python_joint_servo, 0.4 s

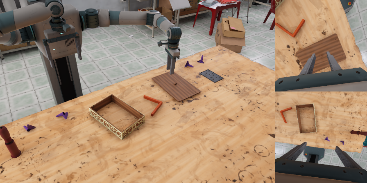R joints 115 28 -84 105 -64 100 -100, 514 -95 1133, 0 0 -100, 0 -100 0, 128. L joints 83 68 -79 89 -92 94 -88, 591 536 895, -1 -1 -100, -95 32 0, 49. Torso joints 634. Base. Camera 1503 -330 1684, -66 44 -62, 55 83 0
right.servo_j([2.007, 0.497, -1.473, 1.835, -1.117, 1.753, -1.742])
right.gripper.move(0.128)
left.servo_j([1.449, 1.181, -1.379, 1.547, -1.614, 1.649, -1.540])
left.gripper.move(0.049)
torso.move(0.634)
base.move(0.000, 0.000, 0.000)

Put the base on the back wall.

left.servo_j([1.369, 1.150, -1.390, 1.380, -1.650, 1.545, -1.402])
left.gripper.move(0.040)
